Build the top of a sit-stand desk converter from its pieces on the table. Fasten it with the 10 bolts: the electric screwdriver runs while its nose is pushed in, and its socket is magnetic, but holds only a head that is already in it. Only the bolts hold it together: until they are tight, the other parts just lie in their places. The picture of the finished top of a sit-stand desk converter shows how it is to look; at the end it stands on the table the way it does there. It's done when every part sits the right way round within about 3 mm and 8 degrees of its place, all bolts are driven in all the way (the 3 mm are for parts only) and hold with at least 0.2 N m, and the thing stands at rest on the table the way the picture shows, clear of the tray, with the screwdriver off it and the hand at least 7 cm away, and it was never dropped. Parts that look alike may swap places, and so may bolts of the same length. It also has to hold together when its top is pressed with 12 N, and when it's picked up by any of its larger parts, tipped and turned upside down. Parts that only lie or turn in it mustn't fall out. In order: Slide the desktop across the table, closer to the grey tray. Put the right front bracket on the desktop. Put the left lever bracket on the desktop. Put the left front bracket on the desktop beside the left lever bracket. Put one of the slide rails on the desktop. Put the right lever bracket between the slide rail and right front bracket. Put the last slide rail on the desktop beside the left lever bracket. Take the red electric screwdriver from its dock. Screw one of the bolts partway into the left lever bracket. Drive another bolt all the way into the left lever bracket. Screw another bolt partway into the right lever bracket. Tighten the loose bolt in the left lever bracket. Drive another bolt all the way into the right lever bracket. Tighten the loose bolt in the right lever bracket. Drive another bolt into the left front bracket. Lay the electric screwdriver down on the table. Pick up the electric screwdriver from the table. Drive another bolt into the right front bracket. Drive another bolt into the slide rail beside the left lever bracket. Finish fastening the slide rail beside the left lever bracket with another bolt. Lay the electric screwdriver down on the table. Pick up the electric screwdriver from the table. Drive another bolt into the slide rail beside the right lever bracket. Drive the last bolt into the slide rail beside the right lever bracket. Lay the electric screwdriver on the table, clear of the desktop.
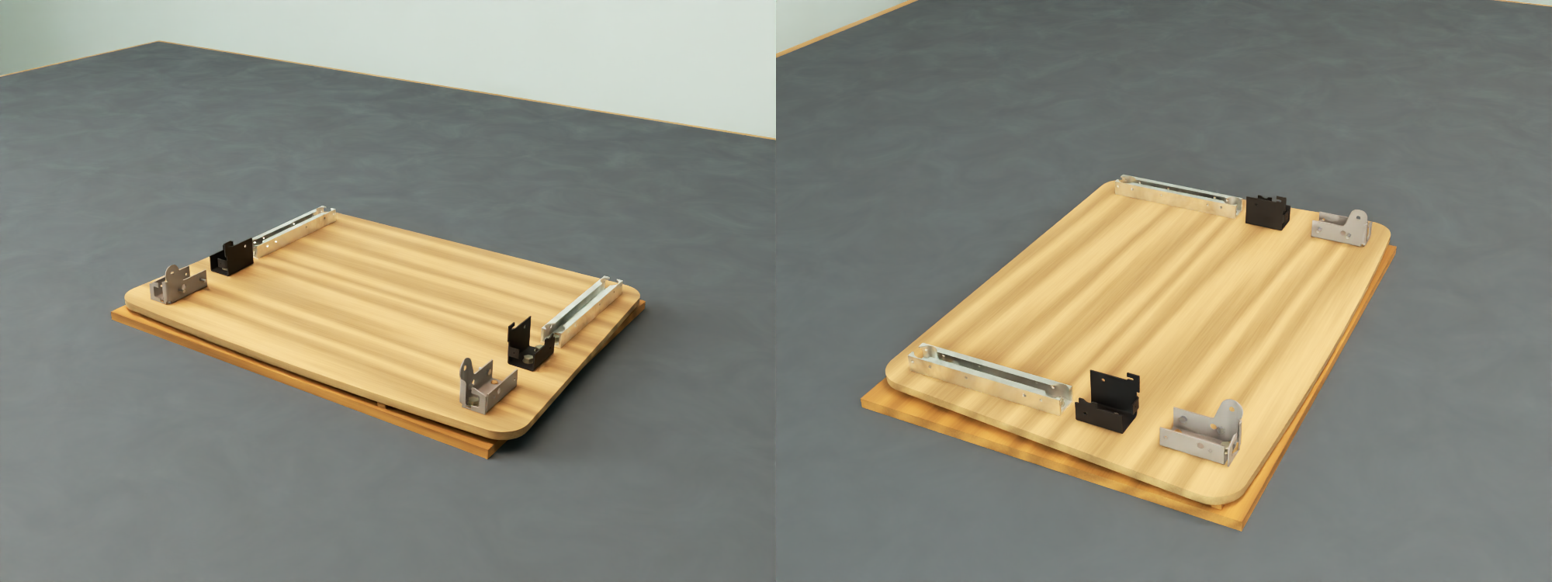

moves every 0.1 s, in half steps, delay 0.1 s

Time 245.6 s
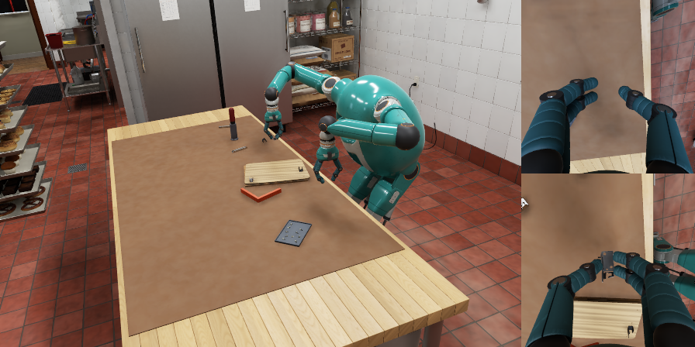C527 R503707766500600500599500517012t500485646i512514646m488514646e527638833 L555699620500600500600500508029t500524645i512478646m488477646e623637584

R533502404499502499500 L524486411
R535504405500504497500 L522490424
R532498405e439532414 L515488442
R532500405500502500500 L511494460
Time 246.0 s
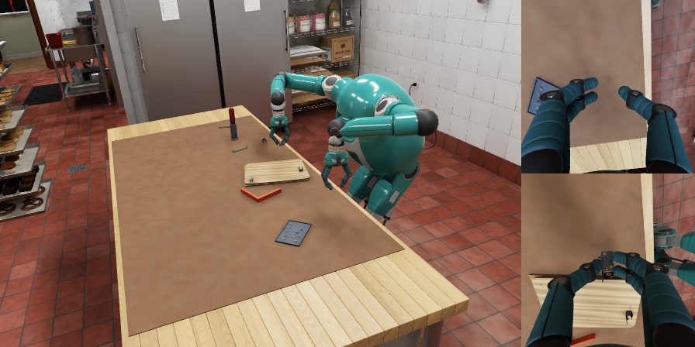C527 R510707744500600500599500514012t500485646i512514646m488514646e513646816 L560696602500600500600500508029t500524645i512478646m488477646e633628586

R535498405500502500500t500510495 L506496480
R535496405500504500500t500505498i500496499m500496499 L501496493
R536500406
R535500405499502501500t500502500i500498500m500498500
